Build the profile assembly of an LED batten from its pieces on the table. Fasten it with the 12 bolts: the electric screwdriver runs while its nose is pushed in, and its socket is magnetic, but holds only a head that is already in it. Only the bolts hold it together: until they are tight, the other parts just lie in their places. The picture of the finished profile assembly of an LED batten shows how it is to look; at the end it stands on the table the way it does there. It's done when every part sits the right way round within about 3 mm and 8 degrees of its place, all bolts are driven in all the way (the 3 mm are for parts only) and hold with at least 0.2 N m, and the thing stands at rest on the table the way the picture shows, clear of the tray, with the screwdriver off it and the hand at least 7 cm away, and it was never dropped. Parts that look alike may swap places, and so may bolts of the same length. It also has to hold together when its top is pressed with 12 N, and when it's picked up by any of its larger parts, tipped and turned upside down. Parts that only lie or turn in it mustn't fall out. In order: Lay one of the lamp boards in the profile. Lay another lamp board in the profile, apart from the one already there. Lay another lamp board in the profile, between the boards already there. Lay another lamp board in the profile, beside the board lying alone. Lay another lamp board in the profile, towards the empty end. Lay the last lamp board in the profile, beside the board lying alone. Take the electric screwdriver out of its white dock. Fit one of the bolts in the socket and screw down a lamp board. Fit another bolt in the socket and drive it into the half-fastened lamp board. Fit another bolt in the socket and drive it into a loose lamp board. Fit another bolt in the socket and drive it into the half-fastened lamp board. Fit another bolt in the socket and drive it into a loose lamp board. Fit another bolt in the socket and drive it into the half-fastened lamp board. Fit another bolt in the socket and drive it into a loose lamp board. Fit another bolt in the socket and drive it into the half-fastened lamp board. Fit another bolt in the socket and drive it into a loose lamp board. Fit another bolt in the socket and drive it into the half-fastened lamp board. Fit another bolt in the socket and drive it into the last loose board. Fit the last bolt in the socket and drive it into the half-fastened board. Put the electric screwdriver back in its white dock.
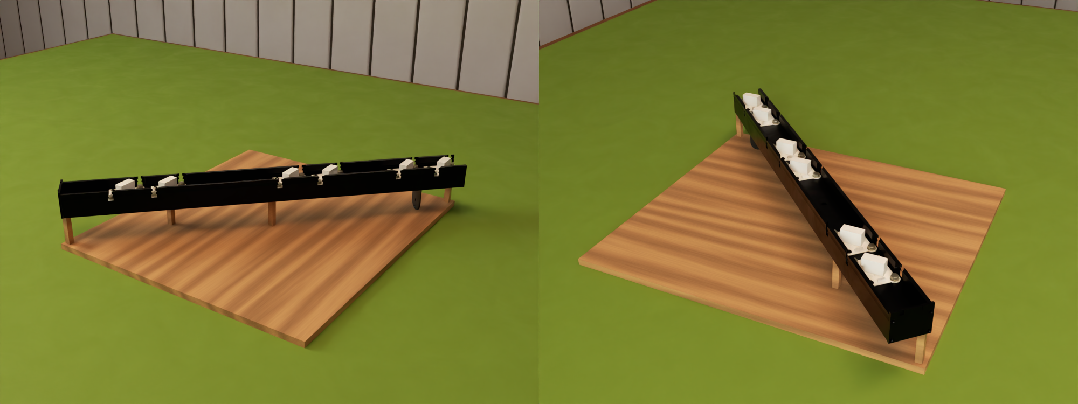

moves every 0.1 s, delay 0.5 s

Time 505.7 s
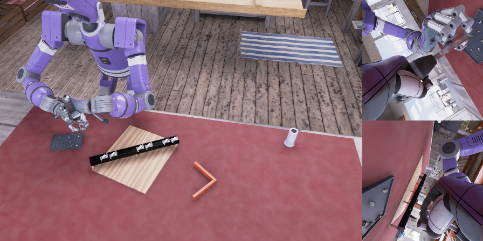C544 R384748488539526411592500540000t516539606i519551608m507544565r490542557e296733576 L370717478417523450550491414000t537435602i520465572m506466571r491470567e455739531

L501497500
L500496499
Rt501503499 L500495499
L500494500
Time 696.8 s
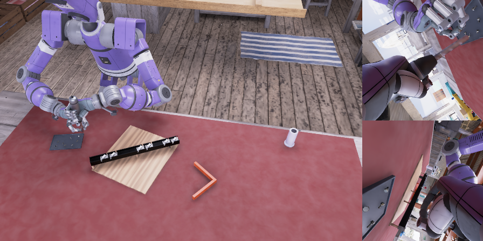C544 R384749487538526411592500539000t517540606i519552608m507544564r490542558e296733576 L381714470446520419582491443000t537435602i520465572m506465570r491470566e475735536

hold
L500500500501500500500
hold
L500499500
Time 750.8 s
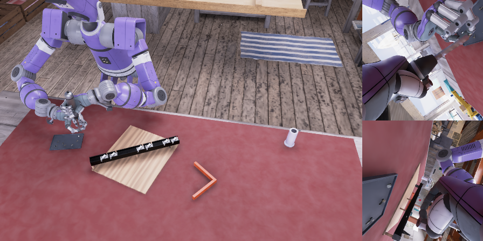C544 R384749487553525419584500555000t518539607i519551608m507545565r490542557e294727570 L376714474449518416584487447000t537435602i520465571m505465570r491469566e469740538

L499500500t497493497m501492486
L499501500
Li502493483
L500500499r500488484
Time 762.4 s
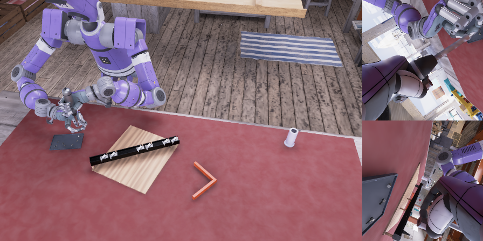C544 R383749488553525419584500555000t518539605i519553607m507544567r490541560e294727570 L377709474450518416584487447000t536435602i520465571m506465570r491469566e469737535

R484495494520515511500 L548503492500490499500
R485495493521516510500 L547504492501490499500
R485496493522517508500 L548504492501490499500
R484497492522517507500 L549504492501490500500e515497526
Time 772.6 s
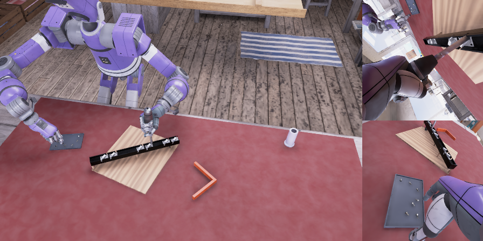C544 R351756482488598513593515468049t515503625i515591626m506543574r490540566e296699544 L468724458499519402599485496000t536435603i519465571m505465570r491469566e497733571

Lt497492495i502492485
hold
Lr499488486
Lt497492494
hold
hold
hold
hold
Lt498493496
hold
Lr498488486
Li502492484m500493485
hold
hold
hold
Lt498493496
hold
hold
hold
Lr499488486
hold
hold
hold
Li503492484
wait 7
Li502492485
Lt497493495
hold
Lm501493486r500488486
hold
hold
hold
Lt497494497
Lr499488486
hold
hold
Li501492484
Lr498488486
hold
hold
hold
Lm500493485
hold
hold
hold
Li502492484
hold
hold
hold
hold
Lt498494497r499488487
hold
hold
hold
hold
hold
hold
Lr500488486
hold
Lt498493496i503492485
Lr499488486
hold
Lt497493495m501493485
hold
hold
hold
Li502492484
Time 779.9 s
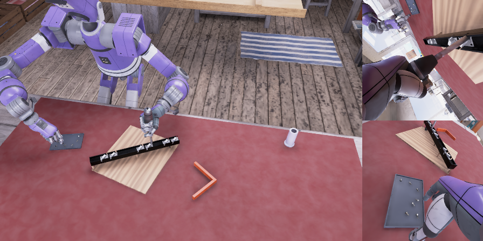C544 R351756482488598513593515468049t515503625i515591626m506543574r490540566e296699544 L468724458499519402599485496000t537435602i520465571m505465570r491469566e497733571

hold
hold
Lr498488486
hold
hold
hold
Lt498494497m500493485
Li501492485
hold
hold
Lt497494496
Lr499488486
hold
hold
hold
hold
hold
Li502492484
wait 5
Lr500488485
hold
Lt498493497
hold
hold
Lr499488486
Lt497493495
hold
R501503500500499500500
R501506499500497500500 Lt498493495
R501509499
R501511500 Lm501493485
R501510500 Lr498488486
R500507500 Li503492485
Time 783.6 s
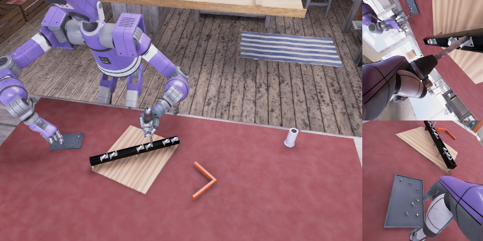C544 R351756482488598513593515468049t515503625i515591626m506543574r490540566e296699544 L468724458499519402599485496000t536435602i520465571m505465570r491469565e497733571

R500505502
R501504504 Lt498493497
R501503506
R501501506 Li502492485r499488486
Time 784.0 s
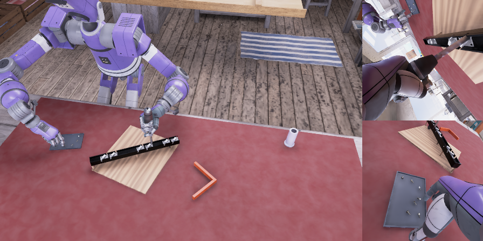C544 R351760482488598513594516470049t515503625i515591626m506543574r490540566e297701543 L468724458499519402599485496000t536434601i520465571m506465570r491469565e497733571

R501500506
R501500507
R501500507
R500500506 Lt497492495
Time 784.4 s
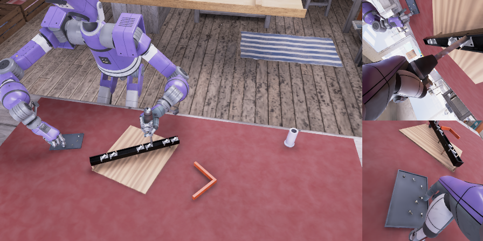C544 R351762483488598513594515470049t515503625i515591626m506543574r490540566e297702544 L468724458499519402599485496000t537435602i520465571m506465570r491469565e497733571

R501500506
R501500506
R501500506
R501499505 Lt497492495
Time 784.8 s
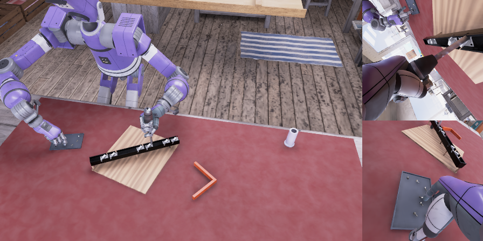C544 R352762486488598513594516470049t515503625i515591626m506543574r490540566e296702546 L468724458499519402599485496000t537435603i520465571m506465570r491469565e497733571

R501498503
R501496500t500501500i500499500
R506491498498499498500t500504496i500493491 Li501492485m500493485
R512488497496499496500t500509490i500489485 Lt497492494
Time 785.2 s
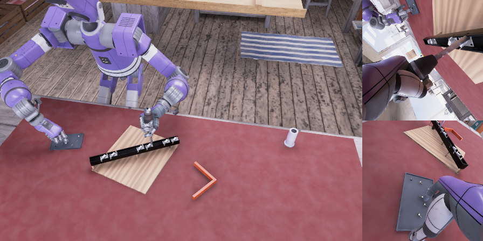C544 R352762489488598513594516470049t515503625i515591626m506543574r490540566e294702547 L468724458499519402599485496000t537435603i520465571m506465570r491469565e497733571

R519492496493500493500t501511483i501490483
R524498496491500492500t501509486i501491490e500505502
R516501498494500494500t501510492i502490497
R505500499t501510497i501489500 Lt497493496
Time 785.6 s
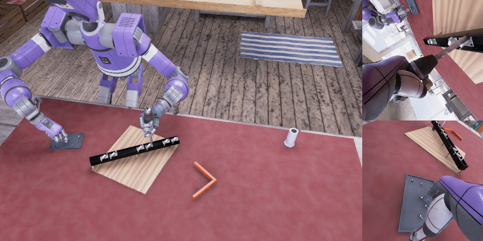C544 R353761489488599512594515470048t515503624i515590625m506543574r490540566e293702548 L468724458499519402599485496000t537435602i520465571m506465570r491469565e497733571

Rt501511499i501488500
Rt501508500i501495500
Rt501505500i501495500
Rt500505500 Li502492485r499488487
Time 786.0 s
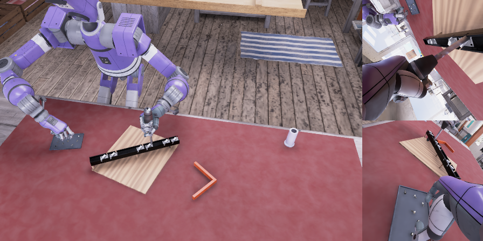C544 R362758487498600502595503470028t516516608i516575608m506543574r490540566e293703548 L468724458499519402599485496000t536434601i519465571m505465570r491469565e497733571

Rt499498499i500496498
Rt500505496i502489494m500500498r500500498 Lt498493496
Rt502514492i504483490m500500497r500500497
Rt502517492i503484491m500500497r500500497
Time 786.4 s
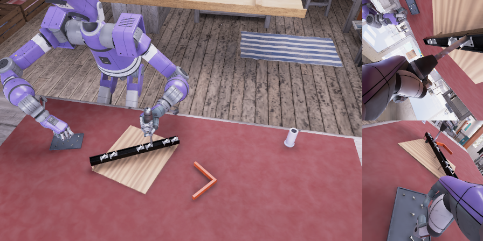C544 R362758487499600501595501470010t517528607i518564608m506543574r490540566e293704548 L468724458499519402599485496000t536434601i519464571m505465570r491469565e497733571

Rt500495503i498509505m500500502r500500502
Rt499495504m500500502
Rm500500502
hold
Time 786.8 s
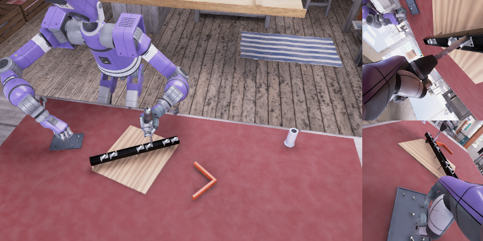C544 R362758487499600501595501470001t517533604i519555604m506543573r490540565e293704548 L468724458499519402599485496000t536435602i519464571m505465570r491469566e497733571

hold
hold
hold
Lt498493496
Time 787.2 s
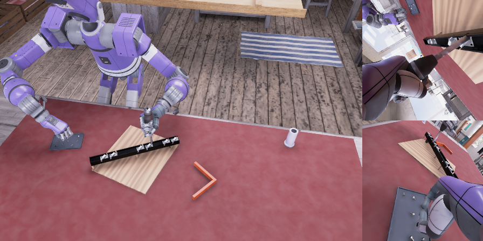C544 R362758487499600501595501470002t517534605i518559607m506543573r490540566e293704548 L468724458499519402599485496000t536435602i520464571m505465570r491469566e497733571

Lr499488486
Li503492485
hold
hold
Lm501493485
hold
hold
hold
Li502492485
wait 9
Li501492484
Lm500493485
hold
hold
hold
hold
hold
hold
hold
hold
L499502500i502492485
L499506500500501500500
L499508499
L499505499500501499500
L500503499
Lt497493496
hold
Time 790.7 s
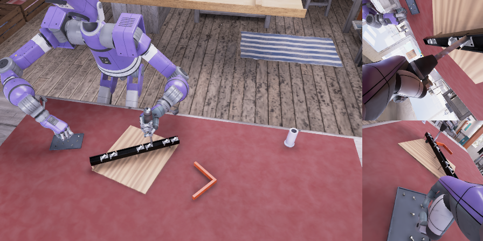C544 R362758487499600501595501470003t517534606i518561607m506543574r490540566e293704548 L467725458499519402599485496000t536435602i520464571m505465570r491469566e497733571

hold
L500504500
hold
hold
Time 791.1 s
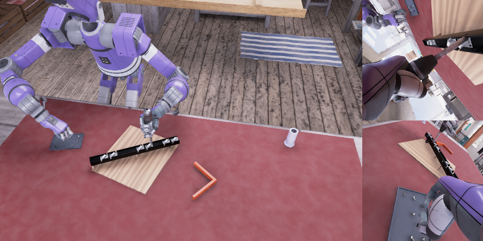C544 R362758487499600501595501470003t517534606i518561607m506543574r490540566e293704548 L467725458498520402599485495000t536435602i520464571m505465570r491469566e497733571

hold
hold
hold
hold
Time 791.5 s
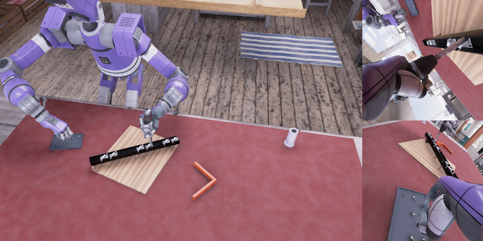C544 R362758487499600501595501470003t517534606i518561607m506543574r490540566e293704548 L467726458498520402599485495000t536435602i520464571m505465570r491469566e497733571

Lm501493485
hold
Lt498493495
R501501500
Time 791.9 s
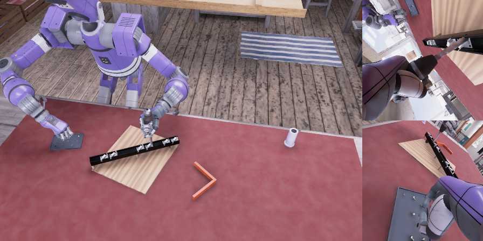C544 R362758487499600501595501470003t517534606i518561607m506543574r490540566e293704548 L467726458498520402599485495000t536435602i520464571m505465570r491469566e497733571

R501503501
R501505501
R501506501
R502506501
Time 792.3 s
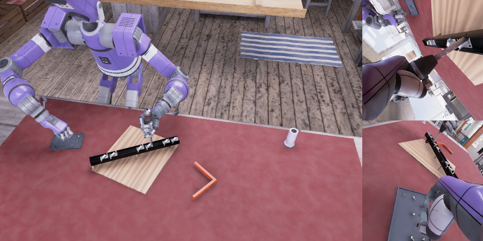C544 R362758487499600501595501470003t517534606i518561607m506543574r490540566e293704548 L467726458498520402599485495000t536435602i520464571m506465570r491469566e497733571

R502505502 L500504499i503492485
R501505502
R501505501
R501506501 L500503500
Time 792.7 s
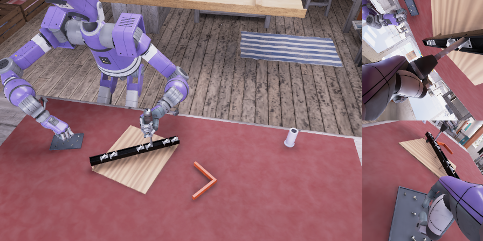C544 R362760488499600501595501470003t517534606i518561607m506543574r490540566e294704548 L467726458498520402599485495000t536434601i520464571m506465570r491469566e497733571

R501506501 Lt497493497
R501505501 Li502492485
R501505501
R501506501
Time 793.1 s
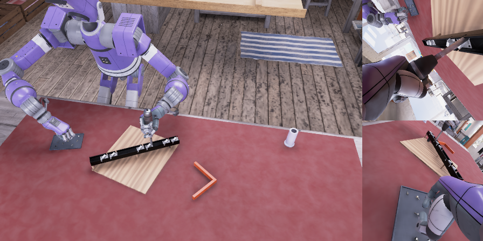C544 R363762489499600501595501470003t517534606i518561607m506543574r490540566e294705549 L467726458498520402599485495000t537434601i520465571m506465570r491469566e497733571

R501506501 L500504500r499488486
R501506500
R500505500
R500504500500500501500 Lt497492495
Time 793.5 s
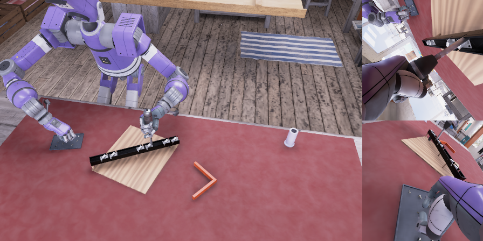C544 R363764489499600501595501470003t517534606i518561607m506543574r490540566e294706549 L467726458498520402599485495000t537435603i520465571m506465570r491469566e497733571

R499503500
R500502500
R499503500
R500503499
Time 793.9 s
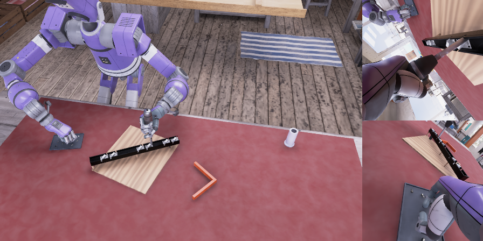C544 R364767489499600501595501470003t517534606i518561607m506543574r490540566e295708549 L467726458498520402599485495000t537435603i520465571m506465570r491469565e497734571

R500502499
R500502500 Lt497492495
R500503500i500500501
R500500500
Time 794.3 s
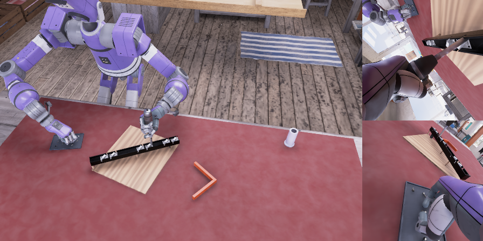C544 R364768490498600501595502470003t517534606i518561607m506543574r490540566e295708549 L467726458498520402599485495000t537435602i520465571m506465570r491469565e497734571

Li501492485m500493485
Lt498492494
hold
L500503499
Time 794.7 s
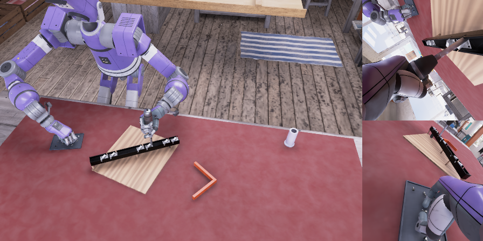C544 R364769489499600501595502470003t517534606i518560607m506543574r490540566e295709550 L467726458498520402599485495000t537435602i520465571m506465570r491469565e497734571

hold
hold
Rt500501500i500498500 Lt497493496
Rt500504501i500495500 Li502492485
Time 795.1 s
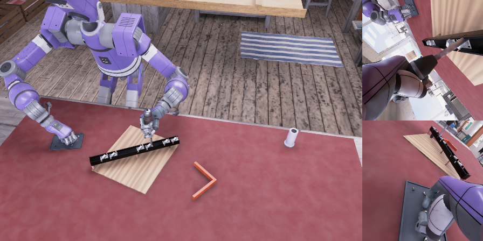C544 R364769489498600501595502470003t517534606i518560608m506543574r490540566e295709550 L467726458498520402599485495000t536435602i519465571m505465570r491469565e497734571

hold
Rt500503500i500495500m500501501
Rt500502500i500495500
Rt500502500i500495500
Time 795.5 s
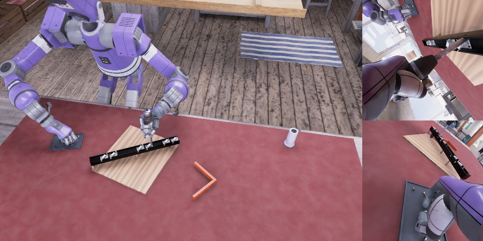C544 R364769489498600501595502470003t517534606i518560608m506543574r490540566e295709550 L467726458498520402599485495000t536434601i519465571m505465570r491469565e497734571

Rt500502500i500497500
Rt500501500i500499500 Lt498493496
Rt500501498i500498498m500500499r500500499
Rt501503498i501496498m500500497r500500497 Lr499488487
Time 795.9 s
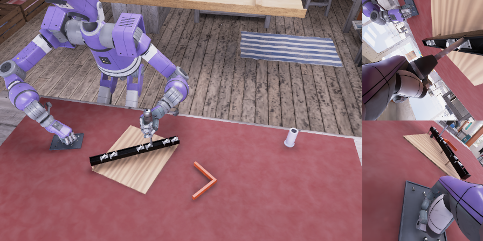C544 R364769489498600501595502470000t517538606i519555608m506543574r490540566e295709550 L467726458498520402599485495000t536434601i520465571m505465570r491469565e497734571

Ri501496498 L500504500
Rm500500497r500500497
Rm500500497r500500497
R501499500m500500497r500500497
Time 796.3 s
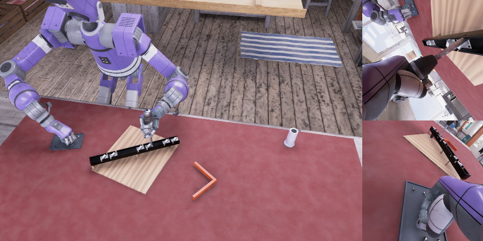C544 R364769489498600501595502470000t517539607i519552608m506544574r490540566e295709549 L467726458498520402599485495000t536435602i520465571m505465570r491469565e497734571

R501497500m500500497r500500497
R500494499m500500497r500500497 Lt497493496
R500492499m500500497r500501498 Lm501493486
R500488498m500500497
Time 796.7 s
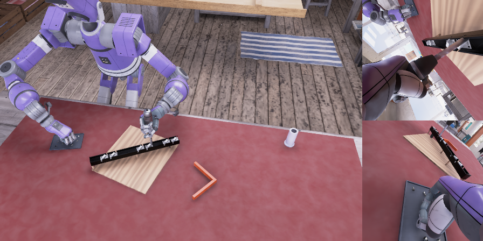C544 R364769489498600501595502470000t518539606i520551608m506544571r490540563e295709550 L467726458498520402599485495000t536435602i520464571m505465570r491469566e497734571

R499485495m500501498r500501499
R499483495r500501499
R500483496
R500489497
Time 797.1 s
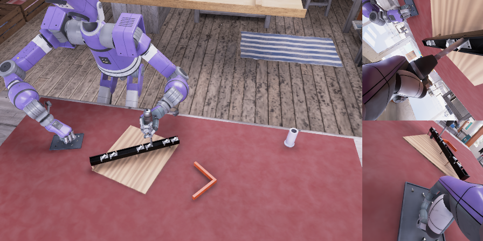C544 R364767489498600501595502470000t518539606i520551608m507544567r490541559e295708549 L467726458498520402599485495000t536435602i520464571m505465570r491469566e497734571

Li503492485
hold
Lt498493496m501493485
hold
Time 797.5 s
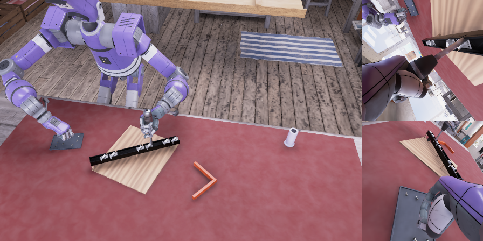C544 R363760488498600501595502470000t518539606i520551608m507545564r490542557e294705549 L467726458498520402599485495000t536435602i520464571m506465570r491469566e497734571

hold
hold
hold
Li502492485
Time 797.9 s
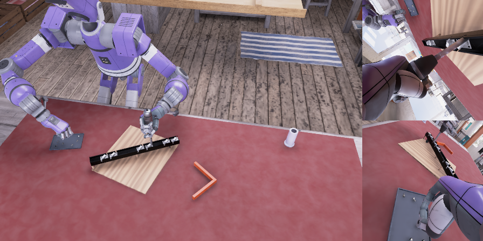C544 R363758487498600501595502470000t518539606i520551608m507545564r490542557e294704548 L467726458498520402599485495000t536435602i520464571m506465570r491469566e497734571

hold
hold
Lm500493485
R501496500498497500500 L500501500
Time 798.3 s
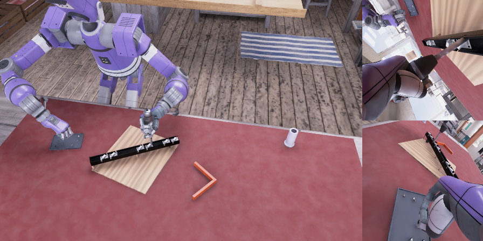C544 R363758487498600501595502470000t518539606i520551608m507545564r490542557e294704548 L467726458498520402599485495000t537435602i520465571m506465570r491469566e497734571

R502492500496493501500 L500498501
R504485501493487501500 L504498498502500503500
R507479502490480501500 L509502493506500508500
R510477503487476501500 L512503491508500511500
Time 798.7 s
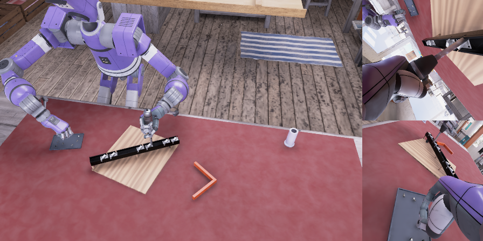C544 R363758487498600501595502470000t518539606i520551608m507545564r490542557e294704548 L467726458498520402599485495000t537435602i520465571m506465570r491469566e497734571

R513479503486474500500e501493495 L512504491508500512500
R517488504485475498500 L512504491508500511500
R521497503484476496500 L512505491509500511500r499488486
R520503503481480494500 L512506491509500512500
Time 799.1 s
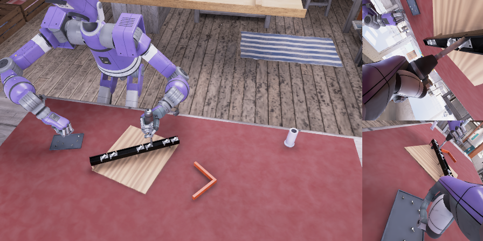C544 R364753487498600493599501484000t518539606i520551608m507545564r490542557e294703548 L468726457498522403599489495000t537435602i520464571m505465570r491469566e497733571

R516505503477485491500 L512506492509500512500
R511505504475489489500 L508503494506500508500i501492485
R508505503474491488500e489519526 L503499497
R507505502474492487500 L500491501499500497500
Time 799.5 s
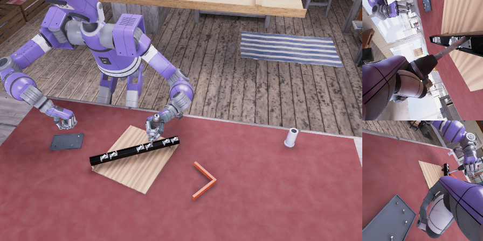C544 R371746488506595471598501522000t518539606i520551608m507545564r490542557e294701546 L473729453493533406600507495000t537435602i520464571m505465570r491469566e497732566

R507505502475493486500 L497481503496500493500m501493485
R506506503475494486500 L498476502496501493500t498493495
R505505501476495486500 L499473501498502495500
R504505500481496489500 L490470503498505496500
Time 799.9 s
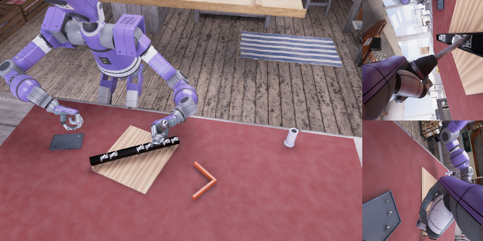C544 R379747488527577443590500543000t518539606i520551608m507545564r490542557e293709552 L477731450487541410597522496000t537435602i520464571m505465570r491469565e497731560

R502504500487497493500 L475468506497507496500
R501502501493499496500 L462475508497508496500e505492496
R500501501497500498500 L454488510497508496500i502492485
L452497510497507496500
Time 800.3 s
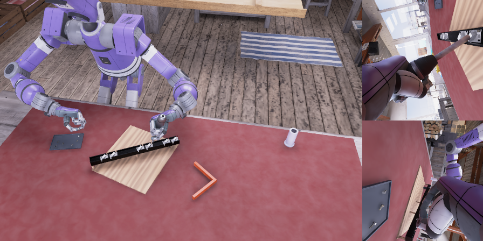C544 R382748488547544423585500552000t518539606i520551608m507545564r490542557e291720564 L477723451489537408599514494000t536435602i519464571m506465570r491469565e499729561

L451499510497507497500
Ri500496497 L450499509497507497500
L449498509496507497500
L449498510496507497500t497493497
